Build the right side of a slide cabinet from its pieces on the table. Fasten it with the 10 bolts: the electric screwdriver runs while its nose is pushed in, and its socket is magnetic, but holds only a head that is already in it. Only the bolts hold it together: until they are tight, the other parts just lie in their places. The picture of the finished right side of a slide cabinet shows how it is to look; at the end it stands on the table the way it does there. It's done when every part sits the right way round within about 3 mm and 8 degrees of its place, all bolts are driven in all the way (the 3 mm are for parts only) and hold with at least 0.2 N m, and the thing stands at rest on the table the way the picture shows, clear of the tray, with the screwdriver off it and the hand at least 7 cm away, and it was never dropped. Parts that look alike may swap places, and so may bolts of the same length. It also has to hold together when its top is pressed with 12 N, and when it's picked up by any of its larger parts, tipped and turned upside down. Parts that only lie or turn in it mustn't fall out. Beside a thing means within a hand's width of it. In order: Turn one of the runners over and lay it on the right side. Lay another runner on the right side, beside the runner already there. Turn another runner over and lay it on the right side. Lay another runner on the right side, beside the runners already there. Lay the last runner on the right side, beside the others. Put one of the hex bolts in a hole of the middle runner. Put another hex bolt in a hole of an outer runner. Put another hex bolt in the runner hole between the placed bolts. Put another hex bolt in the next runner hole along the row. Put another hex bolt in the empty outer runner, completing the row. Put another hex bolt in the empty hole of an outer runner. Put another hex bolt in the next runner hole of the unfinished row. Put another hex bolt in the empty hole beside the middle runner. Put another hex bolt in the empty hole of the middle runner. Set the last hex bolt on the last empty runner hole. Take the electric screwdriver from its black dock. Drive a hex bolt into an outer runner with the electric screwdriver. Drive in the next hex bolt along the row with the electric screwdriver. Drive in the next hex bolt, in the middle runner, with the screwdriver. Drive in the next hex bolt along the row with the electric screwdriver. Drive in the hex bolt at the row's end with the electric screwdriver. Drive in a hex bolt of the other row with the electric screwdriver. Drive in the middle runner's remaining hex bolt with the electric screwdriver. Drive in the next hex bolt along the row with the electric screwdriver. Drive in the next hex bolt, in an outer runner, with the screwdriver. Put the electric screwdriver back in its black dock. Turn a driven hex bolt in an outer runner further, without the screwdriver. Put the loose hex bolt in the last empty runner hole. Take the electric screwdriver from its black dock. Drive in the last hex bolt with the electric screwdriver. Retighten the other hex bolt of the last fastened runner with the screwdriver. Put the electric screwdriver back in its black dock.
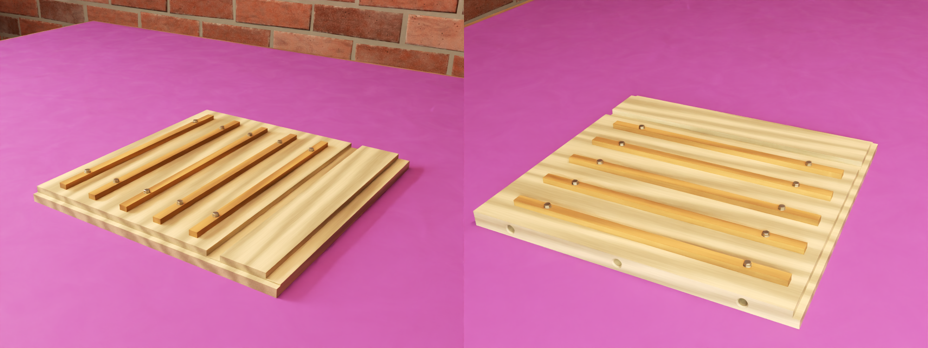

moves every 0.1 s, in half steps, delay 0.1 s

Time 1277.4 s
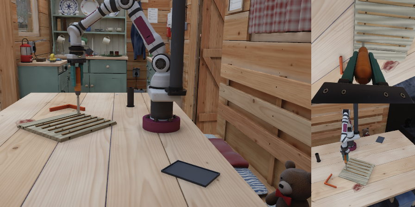C512 R409554587501600500444500417030

hold
R500506500
hold
hold
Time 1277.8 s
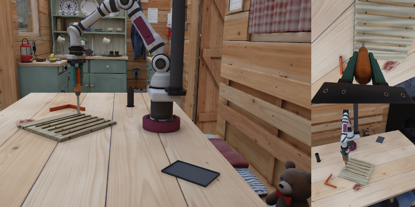C512 R408554587501600500444501417030

hold
R500504500
hold
hold
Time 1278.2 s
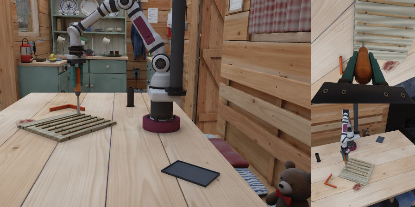C512 R408554587501600500444501417030

hold
hold
R502506499
hold
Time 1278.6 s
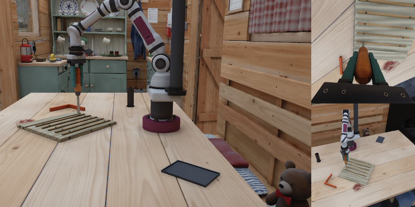C512 R408554587501600500444501417030

R500504500
hold
hold
hold
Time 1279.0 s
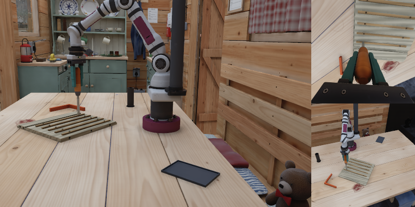C512 R408554587501600500444501417030

hold
hold
hold
hold
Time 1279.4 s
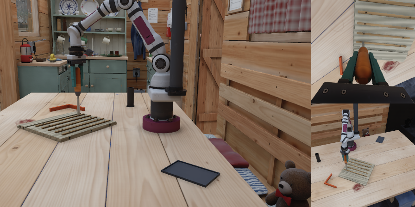C512 R408554587501600500444501417030

hold
R502506499
hold
hold
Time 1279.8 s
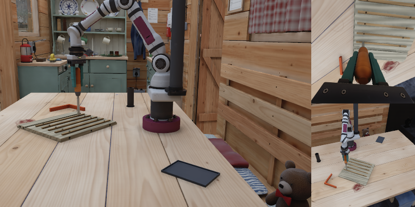C512 R409554587501600500444500417030

R499504498
hold
R500506500
hold
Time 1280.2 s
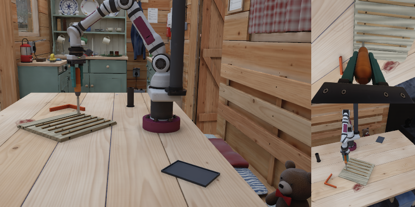C512 R408554587501600500444501417030

hold
hold
hold
hold
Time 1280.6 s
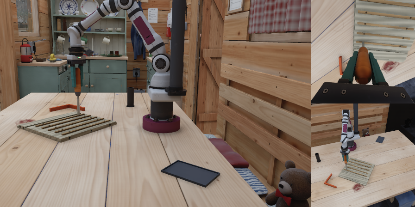C512 R408555587501600500444501417030

R501506502
hold
hold
hold
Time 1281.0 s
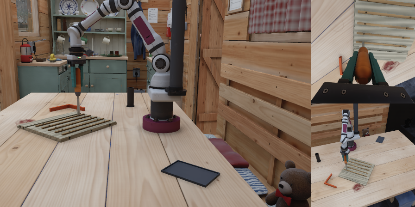C512 R409555587501600500444500417030

hold
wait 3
R502506499
hold
hold
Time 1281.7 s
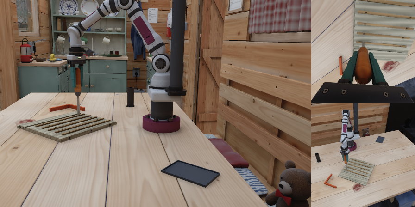C512 R409555587501600500444500417030

R500506500
hold
hold
hold
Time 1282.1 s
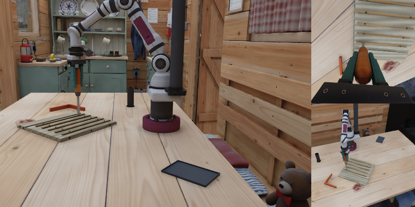C512 R409555587501600500444500417030

R500502500
R500498500
R500496500
R500496500
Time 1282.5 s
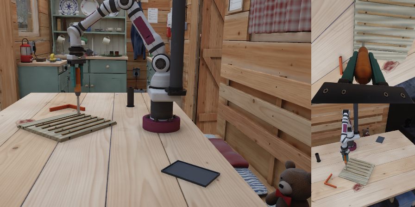C512 R408554587501600500444500417030

R500496500
R500494500
R500492500
R500490500
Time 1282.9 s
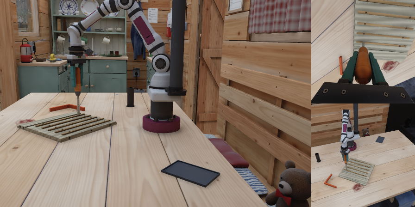C512 R409554587501600500444500417030

R500490500
R500490500
R503484503
R509476509
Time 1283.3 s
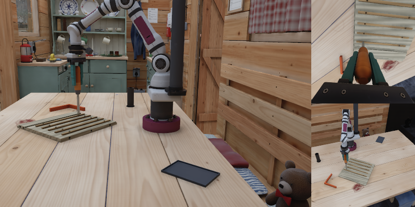C512 R409552587501600500444501417030

R519468522
R530462537
R542458553
R552456566
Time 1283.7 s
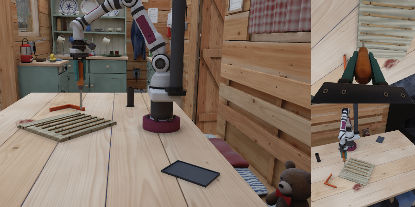C512 R413545593500600500444500417030

R558456575
R557458577
R560460578
R562462577
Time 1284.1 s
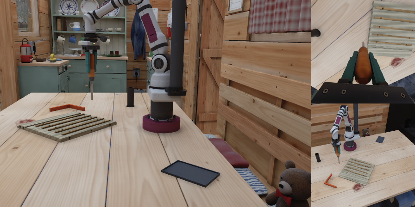C512 R423537606500600499444499417030

R563466577
R564468578
R562470579
R561474580
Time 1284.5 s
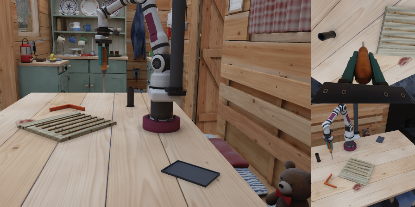C512 R436530622500600499444499417030

R561480582
R561482582
R561484582
R564486583
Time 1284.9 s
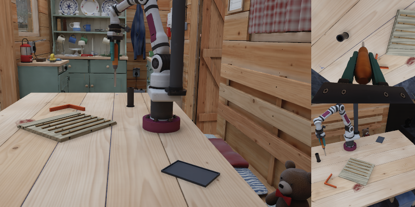C512 R448526638500600499444499417030

R562492579
R557498573
R546510558
R534522542
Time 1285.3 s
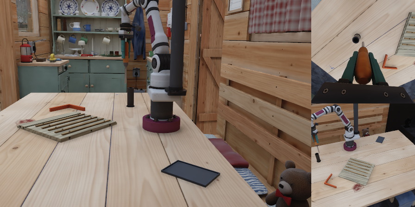C512 R461524654500600499444499417030

R520536524
R507548510
R502554504
R501554502
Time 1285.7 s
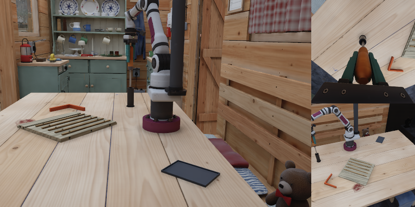C512 R465531660501600500444500417030

R501554502
R501556502
R500556500
R502556499
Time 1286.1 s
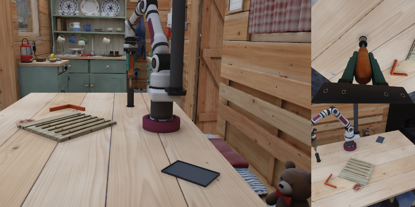C512 R465545661501600500444500417030

R500550500
R500540500
R499528498
R501520497
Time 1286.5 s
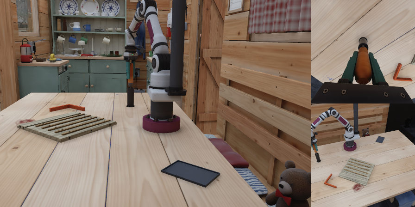C512 R465554661501600500444500417030

R501512497
R500506500
R500502500
hold
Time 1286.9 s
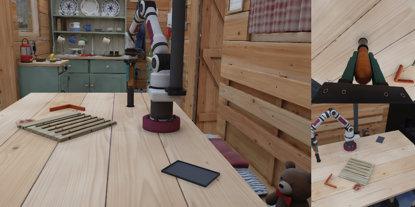C512 R466558660501600500444500417030

hold
R500498500499500498500
hold
hold
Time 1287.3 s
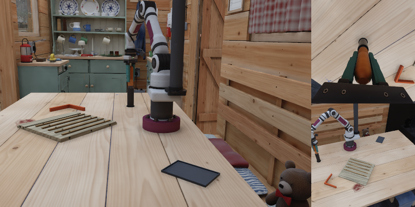C512 R465558661501600500444501417030

hold
R500500500500500500526
hold
hold
hold
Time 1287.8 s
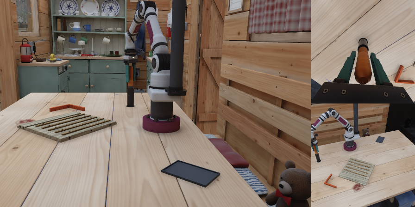C512 R465558661501600500444501417048

R500498500
R500488500
R500474500
R497454499
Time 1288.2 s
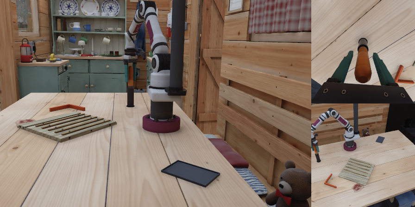C512 R465557660501600500444501417056

R497436499
R498422501
R501418502
R503424501
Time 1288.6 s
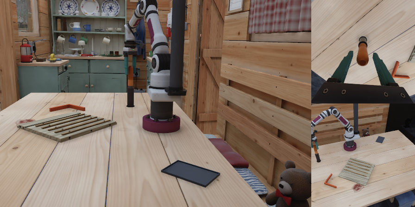C512 R465544661501600500444501417056

R502436499
R500454500
R500472500
hold
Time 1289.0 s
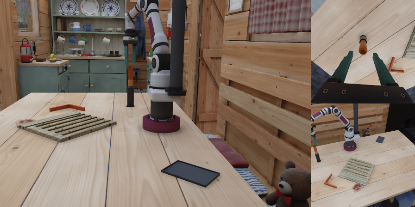C512 R465531661501600500444501417056

hold
hold
hold
hold
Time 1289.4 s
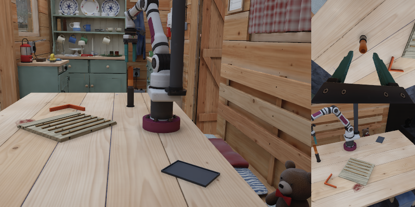C512 R465529661501600500444501417056

hold
hold
hold
hold
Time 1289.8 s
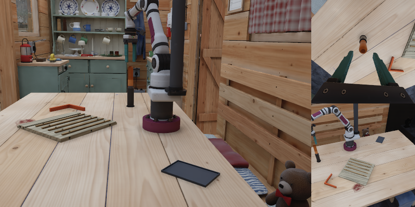C512 R465529661501600500444501417056

hold
hold
hold
hold
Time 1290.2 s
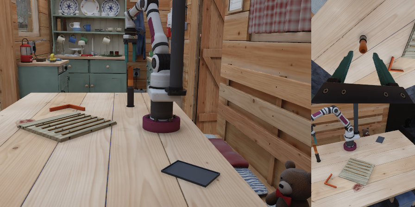C512 R465529661501600500444501417056

done
